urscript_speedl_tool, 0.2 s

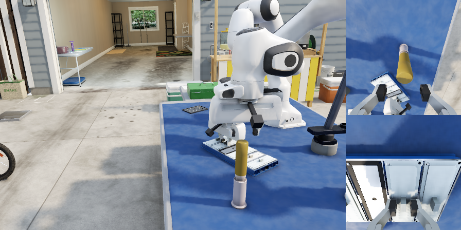R 220 522 1131, 0 100 0, -55 0 84, 22. L 196 310 732, 0 100 0, -100 0 -6, 56. Camera 1322, -1 33 95, 100 3 0

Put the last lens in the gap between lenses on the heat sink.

speedl(in_tool([0.000, 0.000, -0.014, 0.00, 0.00, 0.00]), a=5) # right
rq_move(186) # right
speedl(in_tool([0.000, 0.000, 0.000, 0.00, 0.00, 0.00]), a=5) # left
rq_move(78) # left
